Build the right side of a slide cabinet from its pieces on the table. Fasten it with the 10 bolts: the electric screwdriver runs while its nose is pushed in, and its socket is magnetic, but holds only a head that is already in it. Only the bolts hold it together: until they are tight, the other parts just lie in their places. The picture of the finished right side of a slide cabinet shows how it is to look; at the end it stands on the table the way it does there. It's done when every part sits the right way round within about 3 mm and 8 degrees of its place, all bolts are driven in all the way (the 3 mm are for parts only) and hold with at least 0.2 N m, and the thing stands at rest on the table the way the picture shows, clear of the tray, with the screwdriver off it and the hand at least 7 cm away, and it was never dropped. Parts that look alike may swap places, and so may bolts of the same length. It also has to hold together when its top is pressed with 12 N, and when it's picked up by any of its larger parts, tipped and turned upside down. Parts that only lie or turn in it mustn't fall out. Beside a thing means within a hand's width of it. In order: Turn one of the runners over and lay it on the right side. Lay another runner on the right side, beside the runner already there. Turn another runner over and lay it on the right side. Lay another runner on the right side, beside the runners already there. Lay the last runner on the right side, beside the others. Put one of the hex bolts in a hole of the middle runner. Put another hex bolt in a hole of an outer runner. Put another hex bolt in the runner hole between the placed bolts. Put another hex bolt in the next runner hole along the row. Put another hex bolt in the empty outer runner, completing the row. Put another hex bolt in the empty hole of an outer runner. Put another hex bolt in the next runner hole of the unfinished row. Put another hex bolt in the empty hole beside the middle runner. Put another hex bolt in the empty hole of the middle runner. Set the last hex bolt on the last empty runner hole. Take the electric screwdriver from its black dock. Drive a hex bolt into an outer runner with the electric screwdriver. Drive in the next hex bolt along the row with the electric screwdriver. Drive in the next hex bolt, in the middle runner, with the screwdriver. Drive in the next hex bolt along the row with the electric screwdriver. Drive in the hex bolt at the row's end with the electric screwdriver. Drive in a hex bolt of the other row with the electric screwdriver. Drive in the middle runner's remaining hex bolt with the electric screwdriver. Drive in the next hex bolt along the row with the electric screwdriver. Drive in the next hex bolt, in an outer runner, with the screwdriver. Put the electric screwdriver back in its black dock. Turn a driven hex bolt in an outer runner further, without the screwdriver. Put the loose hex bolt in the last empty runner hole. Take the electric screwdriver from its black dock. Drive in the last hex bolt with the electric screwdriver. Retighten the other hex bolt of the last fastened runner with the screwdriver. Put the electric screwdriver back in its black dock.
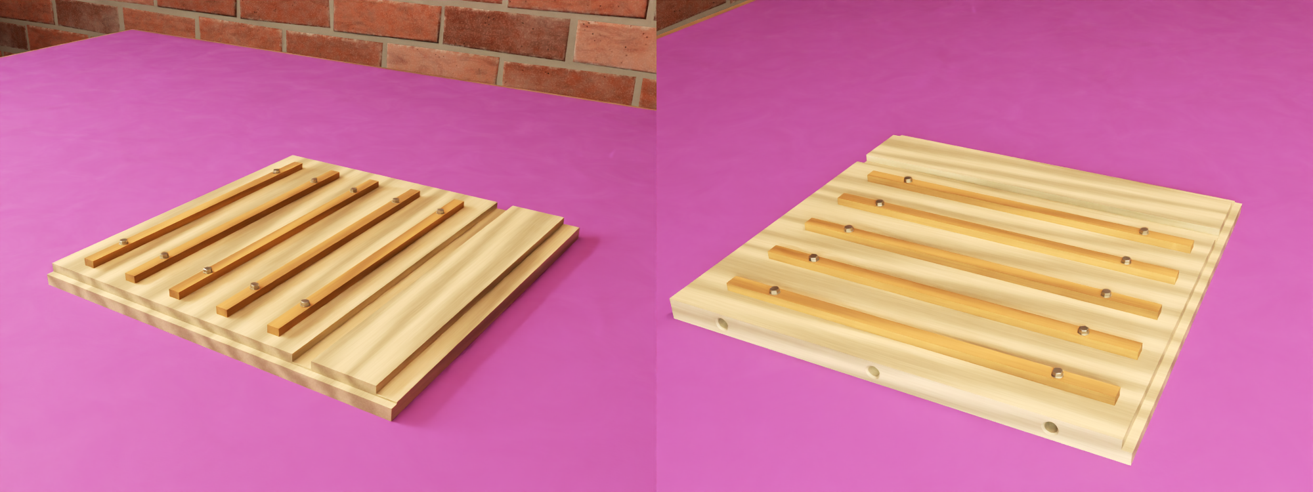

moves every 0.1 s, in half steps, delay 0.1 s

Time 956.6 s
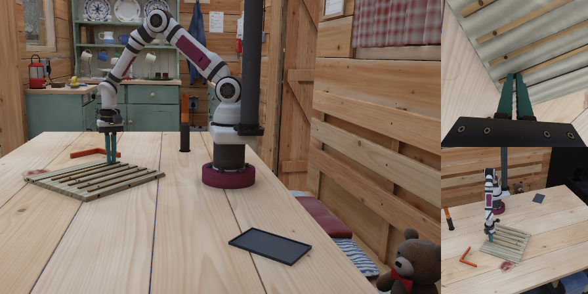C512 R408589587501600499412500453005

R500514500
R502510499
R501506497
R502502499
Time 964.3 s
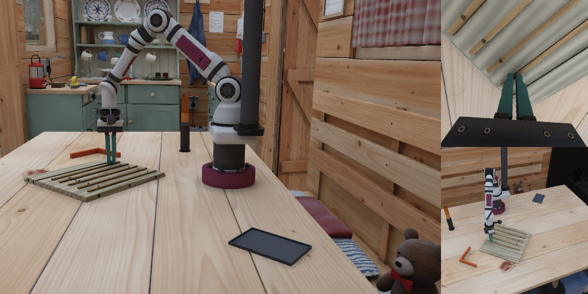C512 R408589587500600499402500478005

R499518503500494500500
hold
R499516503500494500500
hold
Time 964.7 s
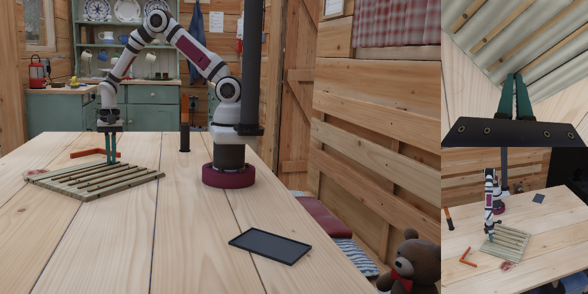C512 R408589587501600499403500475005

R499518503501496502500
R499518503503496501500
R499518503502494499500
R499518503502494499500
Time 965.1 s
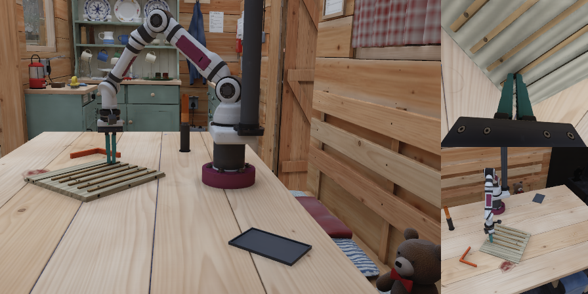C512 R408589587500600499404500473005

R499518503501494502500
hold
R499518503500496500500
R499516503502494499500
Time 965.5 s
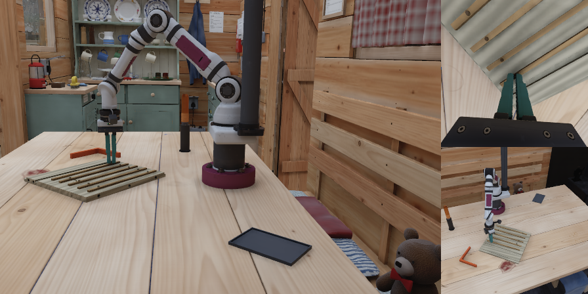C512 R408589587500600499404500471005

hold
R499516503501496502500
R499516503501496502500
R499516503502494499500
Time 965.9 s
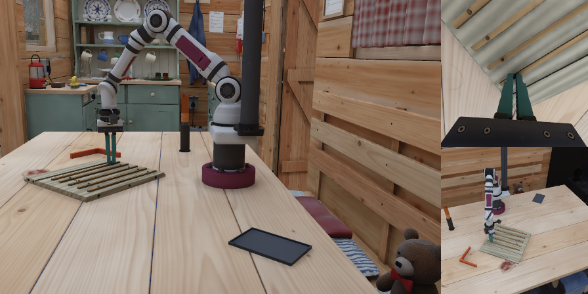C512 R408589587501600499405500468005

R501516502502494499500
hold
R501516502501496502500
R501516502500494500500
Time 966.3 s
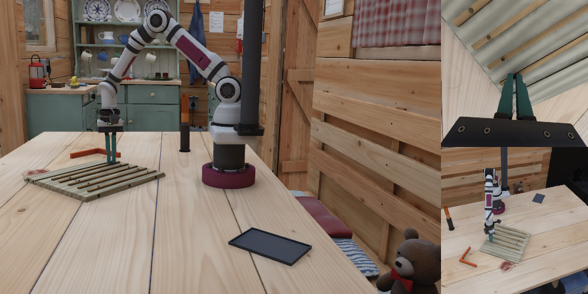C512 R408589587501600499406500466005

R501516502502494499500
R501518502502494499500
R499516503
R499516503500496500500
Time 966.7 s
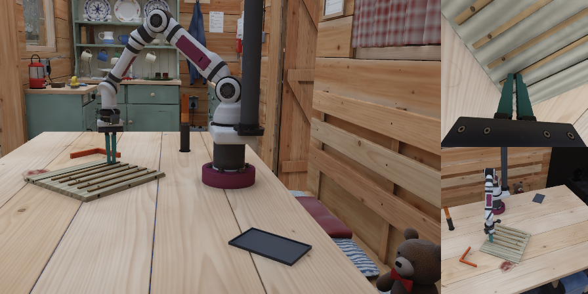C512 R408589587501600499407500463005

R499516503500494500500
hold
R499516503501496502500
R498516501501494502500
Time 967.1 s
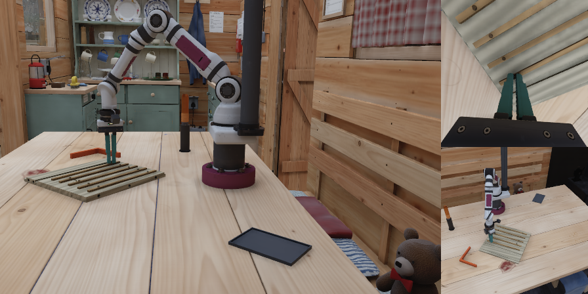C512 R408589587501600499408500461005

hold
R498516501502496499500
R498516501502496499500
R498516501500494500500
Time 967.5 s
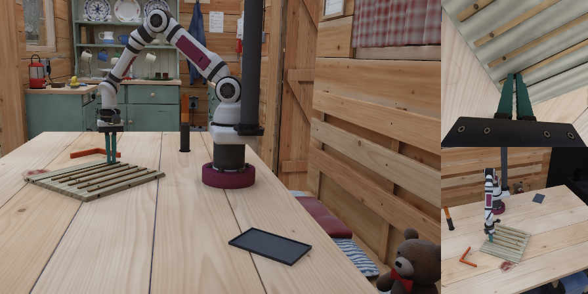C512 R408589587501600499409500459005

R499516503501494502500
R499516503501494502500
hold
R499516503500496500500
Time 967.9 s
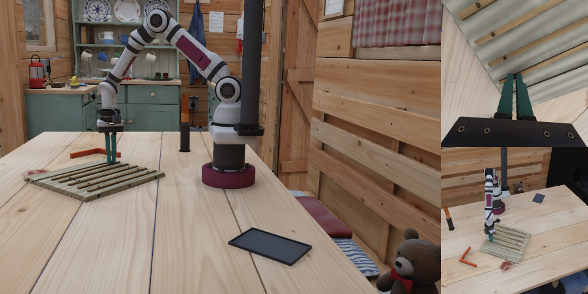C512 R408589587501600499410500456005

R499516503500494500500
hold
R499516503502496499500
R499516503502496499500
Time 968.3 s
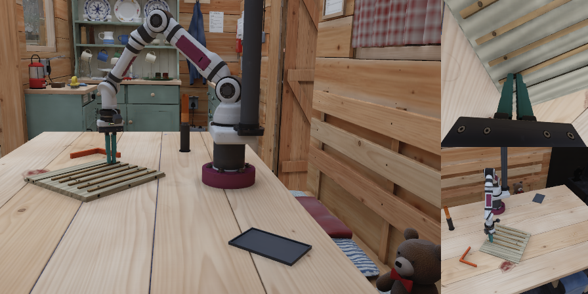C512 R408589587501600499411500454005

R501516502501494502500
R501516502501494502500
R500516500
R500516500502496499500
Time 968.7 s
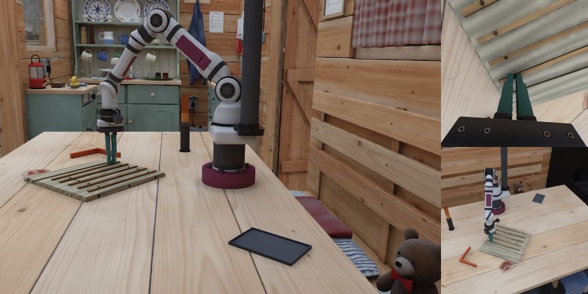C512 R408589587500600499412500452005

R500516500502494499500
hold
R498516501500496500500
R498516501500496500500
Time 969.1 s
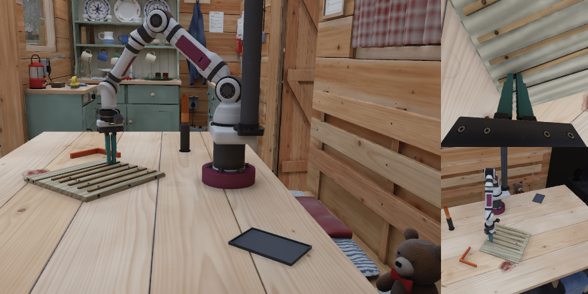C512 R408589587501600499414500450005

R498516501500494500500
hold
R498516501501494502500
hold
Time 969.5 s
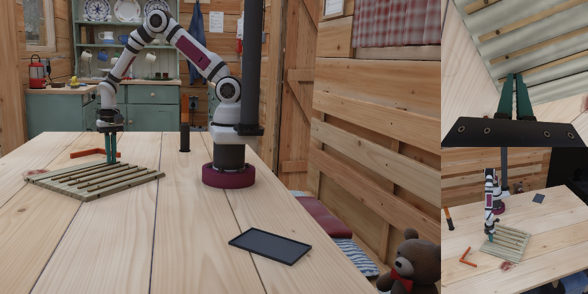C512 R408589587501600499415501448005

R498516501501496502500
R500516500500496500500
R498518501500494500500
hold
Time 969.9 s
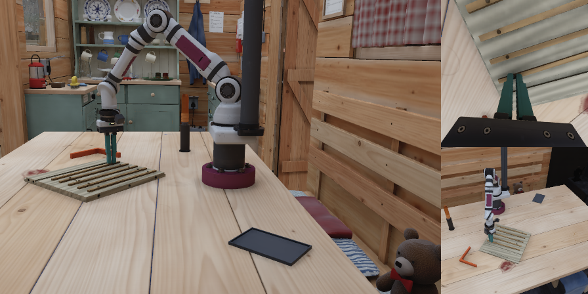C512 R408589587501600499416500445005

R498518501500496500500
R498518501501494502500
hold
R498518501501496502500
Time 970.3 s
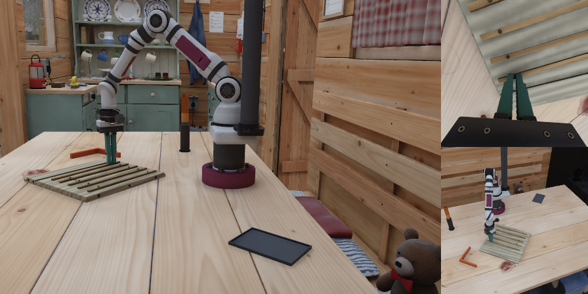C512 R408589587501600499418500443005

R498518501500496500500
R498518501500494500500
R498518501500494500500
R498518501501494502500
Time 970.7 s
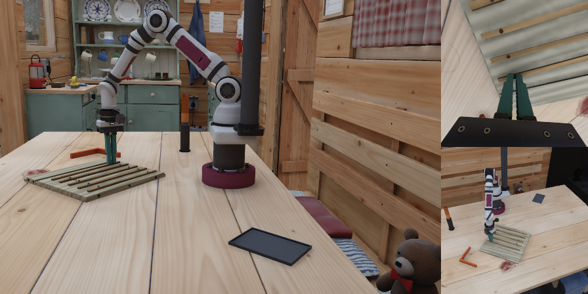C512 R408589587501600499419500441005

hold
R498518501500496500500
R498518501500496500500
R498518501501494502500
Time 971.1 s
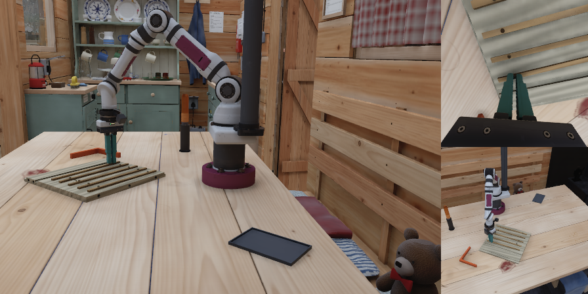C512 R408589587501600499421500439005

hold
hold
hold
hold
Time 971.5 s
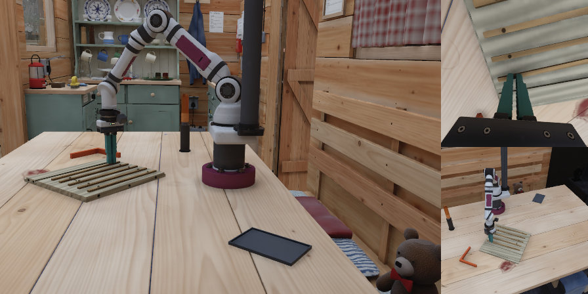C512 R408589587501600499422500438005

hold
R498516501
R500512500
R500508500
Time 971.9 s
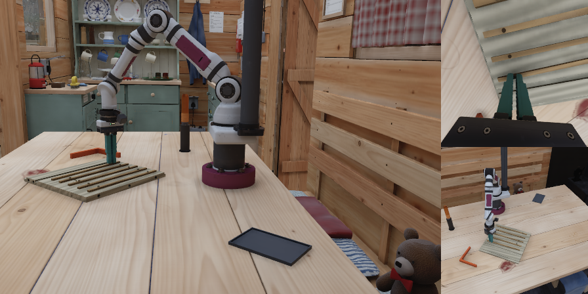C512 R408589587501600499422500438005

R500502500
R500498500
hold
R500498500500500500514
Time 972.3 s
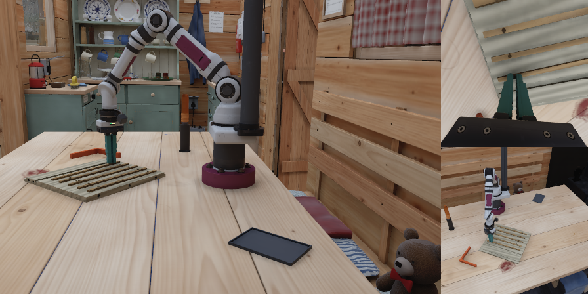C512 R408589587500600499422500438005

R500498500500500500506
hold
hold
hold
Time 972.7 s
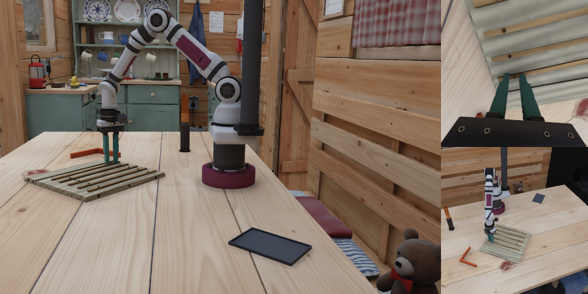C512 R408589587500600499422500438017

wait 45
R500498500500500500503
R499494498
R498490496
R497486493500504500500
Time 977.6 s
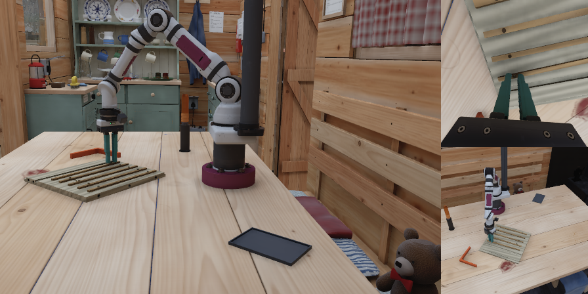C512 R408588587500600499422500438014

R491484484499512498508
R480484472499526498500
R470486459500536500500
R462490445500546500500
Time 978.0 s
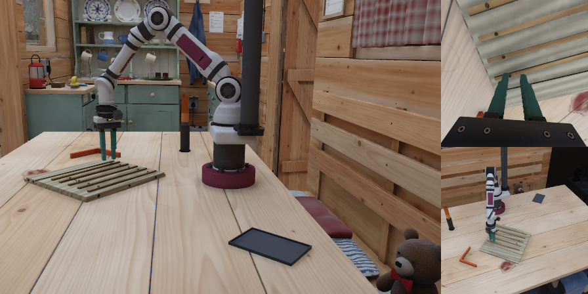C512 R406585584501600499416500445022

R458496438498552501500
R457500434498556501500
R455500435498556501500
R457500434498556501500
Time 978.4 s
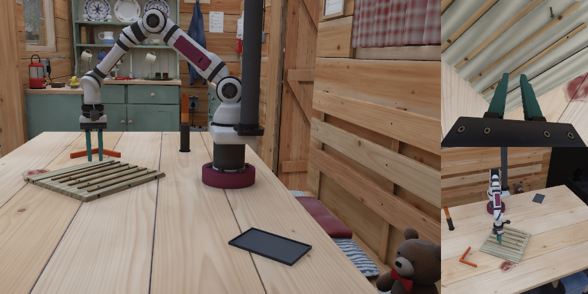C512 R398584571501600499402501478022

R456500432499556503500
R455498430499556503500
R457498434499556503500
R459498439498552501500
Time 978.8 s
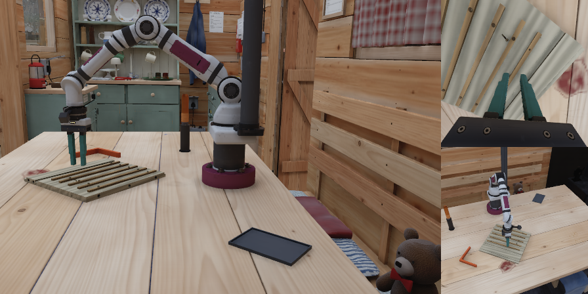C512 R389584557501600500402501519022

R464502444498546501500
R472506458499536503500
R480508472499524503500
R489508485498512501500
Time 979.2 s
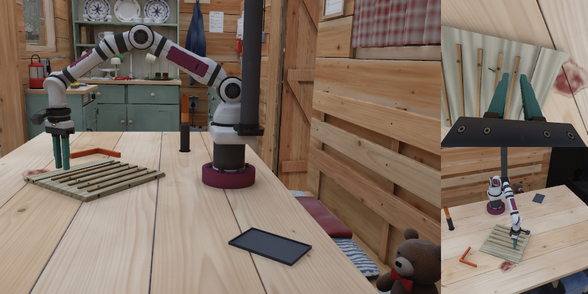C512 R381584546500600500413500550022

R495506494
hold
hold
hold
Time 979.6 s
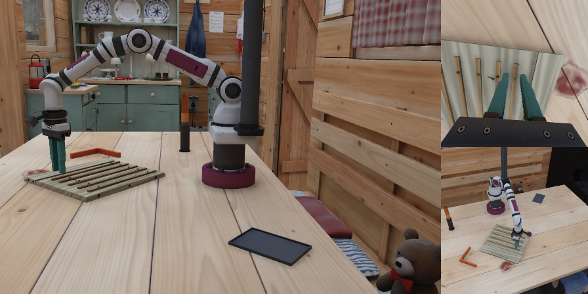C512 R380585544500600499416501554022

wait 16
R500500500500500500496
R500504500
R500506500
R500510500500502500506
R500514500
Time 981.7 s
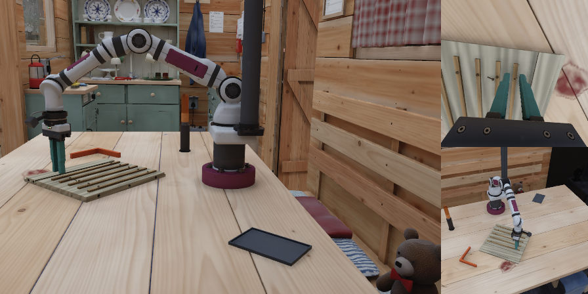C512 R380586544500600499416501554018

R500518500
R500518500
R498516501
R498510501
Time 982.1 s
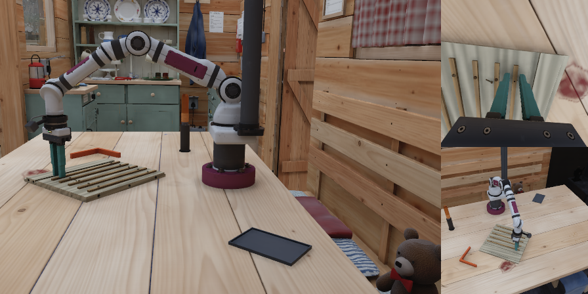C512 R380589544500600499416501555018

hold
R500502500
R500500500500500500482
hold
R500500500
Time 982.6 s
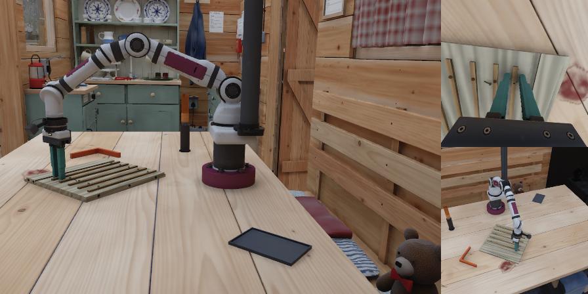C512 R380590544500600499416501555018

hold
hold
hold
hold
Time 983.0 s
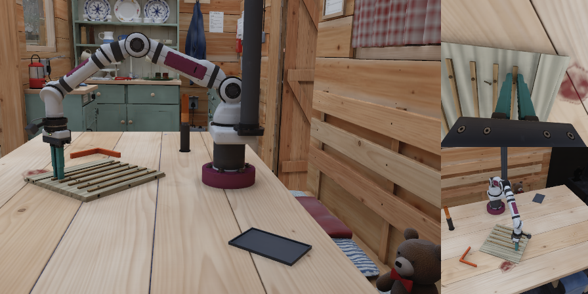C512 R380590544500600499416501555009

hold
hold
hold
hold
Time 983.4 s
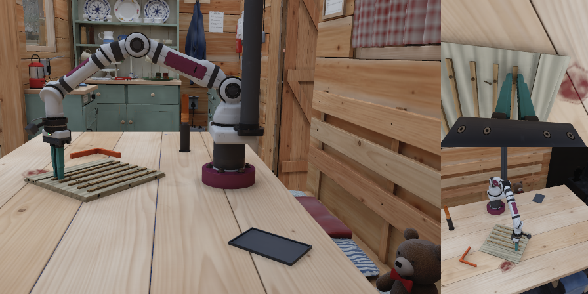C512 R380590544500600499416501555009

hold
hold
hold
hold
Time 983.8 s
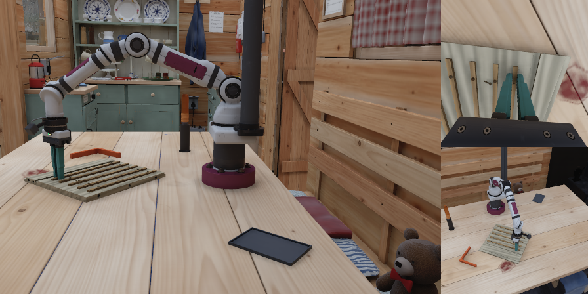C512 R380590544500600499416501555009

hold
hold
hold
hold
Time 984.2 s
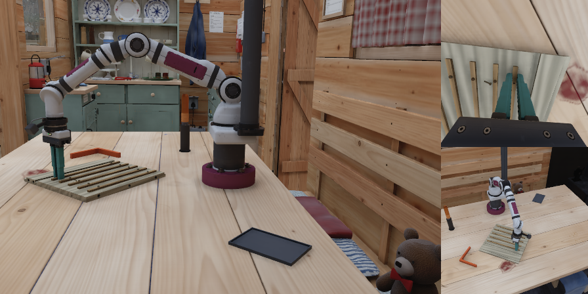C512 R380590544500600499416501555009

hold
hold
hold
hold
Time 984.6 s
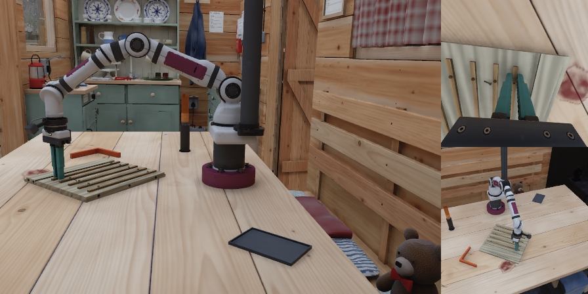C512 R380590544500600499416501555009

hold
hold
hold
hold
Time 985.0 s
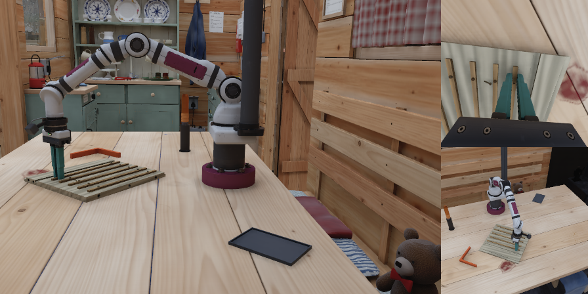C512 R380590544500600499416501555009

hold
hold
R500500500
R500498500
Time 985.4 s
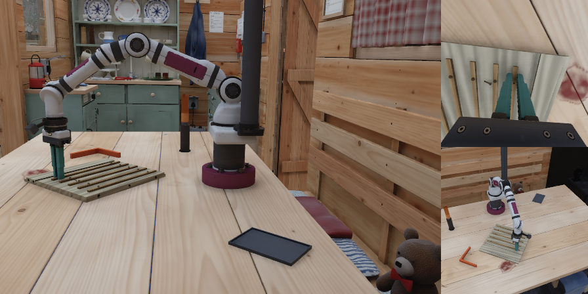C512 R380590544500600499416501555009

hold
hold
R500496500
hold
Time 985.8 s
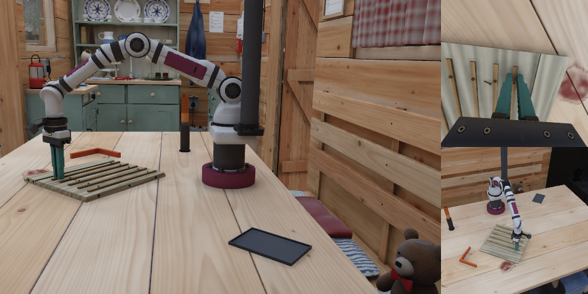C512 R380590544500600499416501555009

hold
R500494500
hold
hold
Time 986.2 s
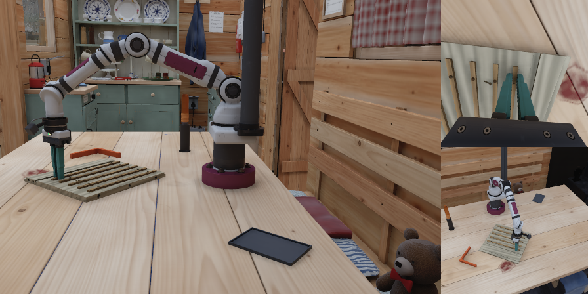C512 R380590544500600499416501555009

hold
hold
hold
hold
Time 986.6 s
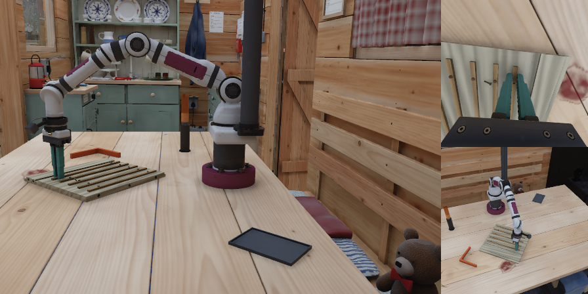C512 R380590544500600499416501555009

hold
hold
hold
hold
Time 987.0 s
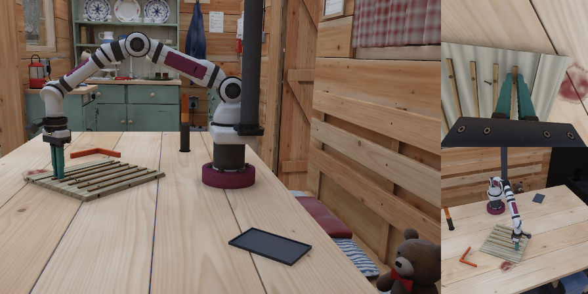C512 R380590544500600499416501555009

hold
hold
hold
hold
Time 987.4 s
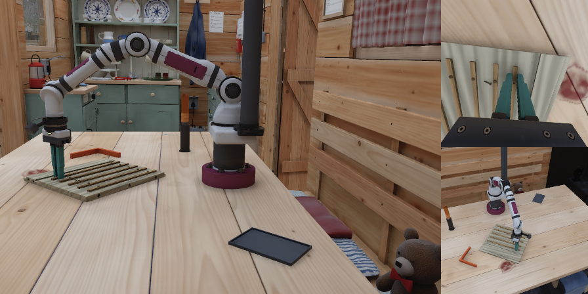C512 R380590544500600499416501555009

hold
hold
hold
hold
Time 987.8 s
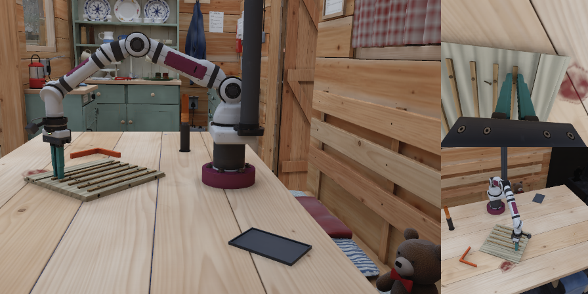C512 R380590544500600499416501555009

hold
hold
hold
hold
